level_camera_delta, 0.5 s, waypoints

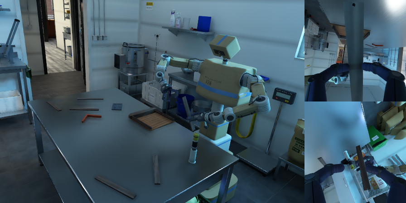R 207 628 1635, 49 60 -64, 85 -48 20, 44, tips 0 -31 130, 0 29 131. L 317 682 1473, -67 32 67, -66 17 -73, 24, tips 0 22 130, 0 -19 130. Base. Camera 894, 3 37 93, 100 -7 0

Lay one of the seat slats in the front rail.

R522545456428479507501t500501500i500500500 L456508558513502538485t500489494i500516492 B500500500
